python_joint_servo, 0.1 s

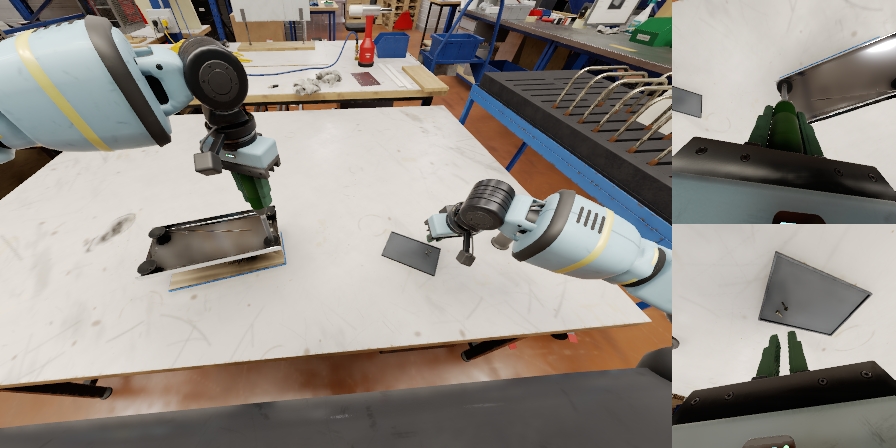R joints 82 56 -65 110 55 -77 49, 537 -297 62, 36 1 -93, -4 100 0, 12. L joints 132 28 -97 91 103 -90 39, 531 123 242, -1 0 -100, 40 92 0, 31. Torso joints 400. Base. Camera 194 -6 541, 65 -5 -76, -8 -100 0
right.servo_j([1.423, 0.984, -1.136, 1.918, 0.955, -1.339, 0.849])
right.gripper.move(0.012)
left.servo_j([2.296, 0.490, -1.687, 1.594, 1.795, -1.568, 0.679])
left.gripper.move(0.031)
torso.move(0.400)
base.move(0.000, 0.000, 0.000)

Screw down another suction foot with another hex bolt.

left.servo_j([2.295, 0.497, -1.687, 1.596, 1.794, -1.569, 0.675])
left.gripper.move(0.001)
